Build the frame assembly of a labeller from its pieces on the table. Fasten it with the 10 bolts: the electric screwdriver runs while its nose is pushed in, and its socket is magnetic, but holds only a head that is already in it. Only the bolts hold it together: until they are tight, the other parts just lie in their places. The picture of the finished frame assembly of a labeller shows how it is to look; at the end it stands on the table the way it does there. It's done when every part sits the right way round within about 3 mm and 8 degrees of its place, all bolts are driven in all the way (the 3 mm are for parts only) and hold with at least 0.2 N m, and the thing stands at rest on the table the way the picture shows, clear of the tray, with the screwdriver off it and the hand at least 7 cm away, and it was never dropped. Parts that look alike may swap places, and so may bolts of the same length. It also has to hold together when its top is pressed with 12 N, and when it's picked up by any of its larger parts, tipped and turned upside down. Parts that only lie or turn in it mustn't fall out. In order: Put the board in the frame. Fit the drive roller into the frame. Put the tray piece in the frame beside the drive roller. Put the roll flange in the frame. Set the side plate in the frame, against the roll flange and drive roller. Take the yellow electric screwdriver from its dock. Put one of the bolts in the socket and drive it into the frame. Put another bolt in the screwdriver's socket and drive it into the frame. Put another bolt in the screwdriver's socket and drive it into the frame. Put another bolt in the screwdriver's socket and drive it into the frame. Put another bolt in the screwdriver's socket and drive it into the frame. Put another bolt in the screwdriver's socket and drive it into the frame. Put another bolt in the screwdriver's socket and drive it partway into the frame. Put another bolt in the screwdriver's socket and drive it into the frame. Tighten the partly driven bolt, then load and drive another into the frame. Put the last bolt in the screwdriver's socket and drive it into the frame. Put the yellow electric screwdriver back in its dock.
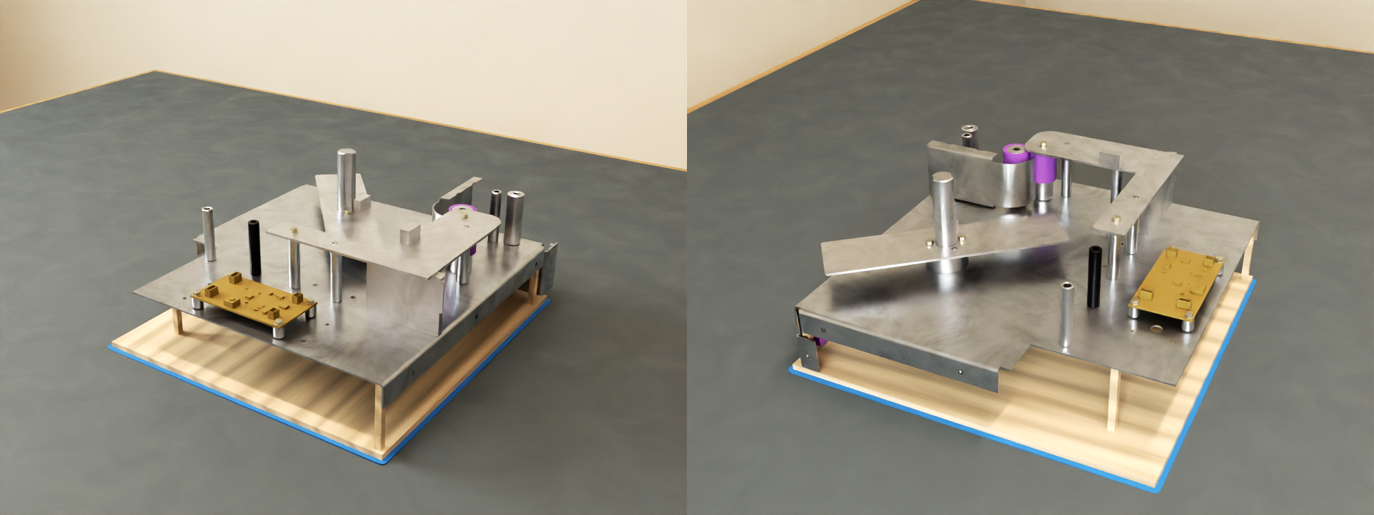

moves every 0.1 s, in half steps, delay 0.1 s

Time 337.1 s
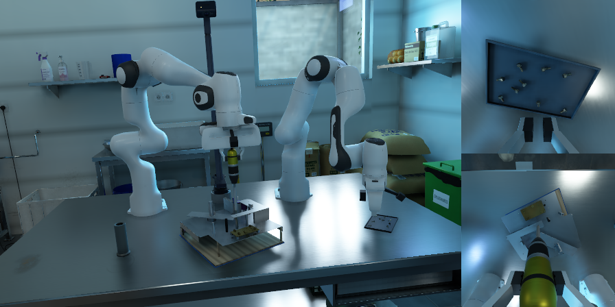C512 R498569532501600498400501490034e410488609 L633638563500600500465500406011e605496622

R498508502 L502532498500496500500
R498508502 L504530500
R500508502 L502522500
R500508502 L500512500
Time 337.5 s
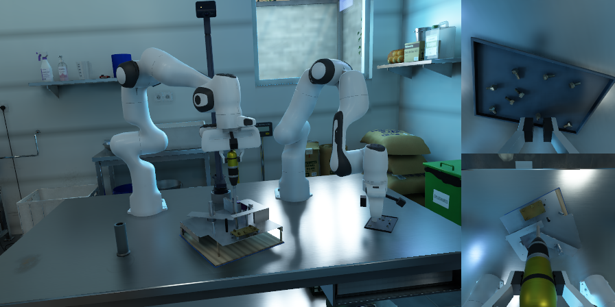C512 R498571532501600498400501490034e410488609 L633644563500600500467501406011e609499619

R500506502 L500506500
R500504502 L500502500
R502502500 L498502500
hold
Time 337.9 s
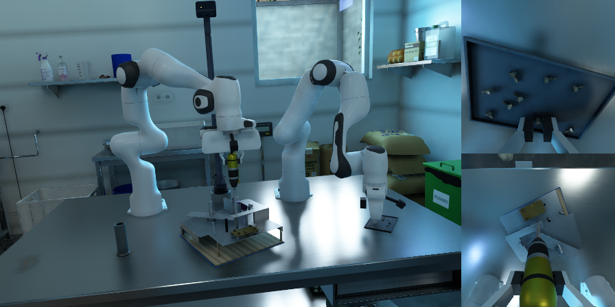C512 R498572533501600498400501490034e410488609 L633646563500600500467500406011e609501617

L500502500
hold
L500500500500500500497
L500498500500500500509
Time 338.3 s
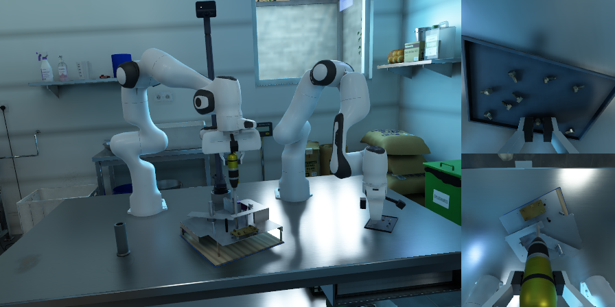C512 R498572533501600498400501490034e410488608 L633646563500600500467500406011e610501617

L500500500500500500497
L500500500500500500497
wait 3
L500500500500500500496
L500500500500500500497
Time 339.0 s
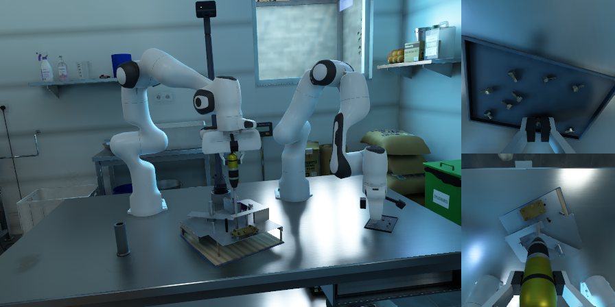C512 R498572532501600498400501490034e410488608 L633646563500600500467500406007e609501617

L502500500
L506498497
L510496497
L512496497
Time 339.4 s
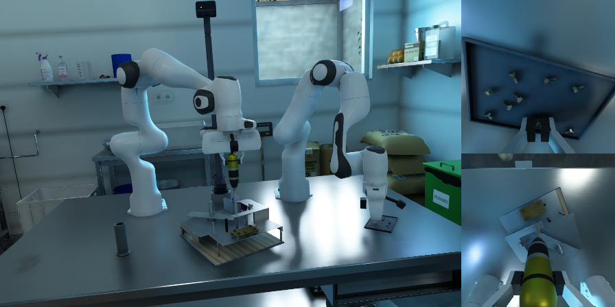C512 R498572532501600498400501490034e410488608 L634646562500600500467501406006e610501617

L514498496
L511502495
L508504497
hold
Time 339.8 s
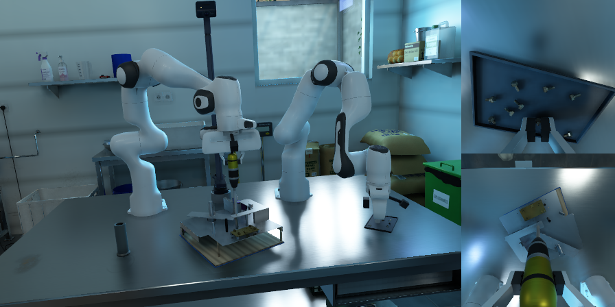C512 R498572532501600498400501490034e410488608 L636645562500600500467500406006e611501618

hold
L500500500500500500505
hold
hold
hold
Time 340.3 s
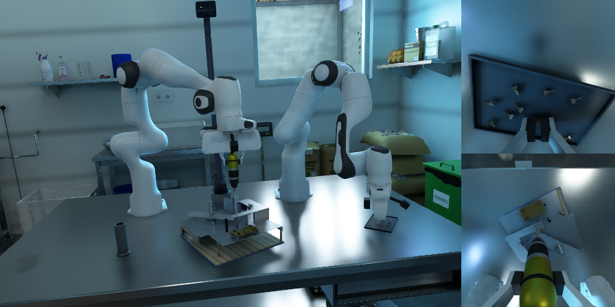C512 R498572532501600498400501490034e410488608 L637646561500600500467501406009e611502617

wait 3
L498500500
L496498502
L492498503
L490498503
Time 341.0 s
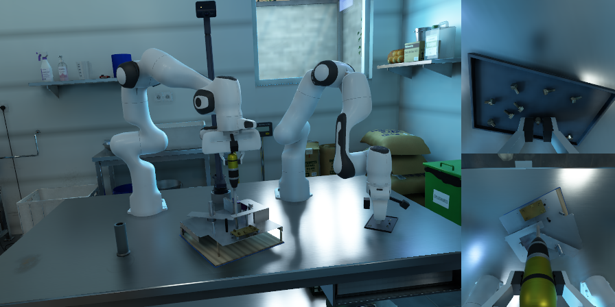C512 R498572532501600498400501490034e410488608 L636646562500600500467501406011e611501617

L486498504
L488498503
L492500503
L496500502
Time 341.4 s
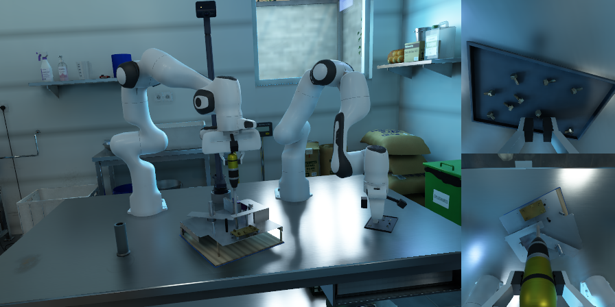C512 R498572532501600498400501490034e410488608 L634645562500600500467500406011e610500618

L498500500
hold
hold
hold
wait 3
